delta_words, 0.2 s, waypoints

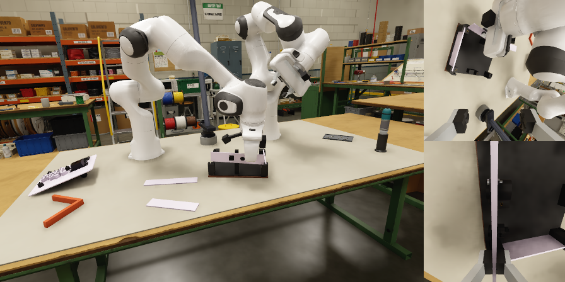R 131 318 844, -2 97 23, 17 -23 96, 3. L 274 85 985, -67 71 -22, -67 -70 -22, 60. Camera 1172, -2 29 96, 100 5 0

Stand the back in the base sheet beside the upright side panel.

R right 1 down 2 near 1 tipaway 0 close 3 L right 0 tipaway 0
